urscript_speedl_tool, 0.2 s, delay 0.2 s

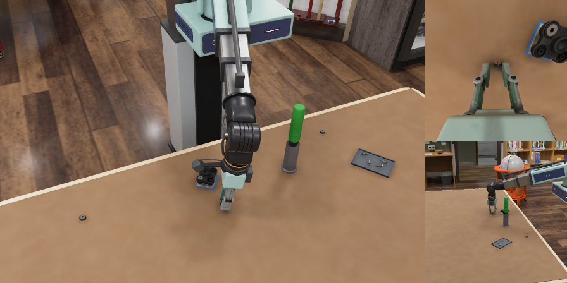R 36 858 741, -16 99 0, -5 0 100, 25. Base. Camera 879, 0 66 75, 100 0 0

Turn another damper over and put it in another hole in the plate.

speedl(in_tool([0.012, -0.002, -0.007, 0.00, -0.69, 0.00]), a=5)
rq_move(189)
set_base([0.000, 0.000, 0.00])
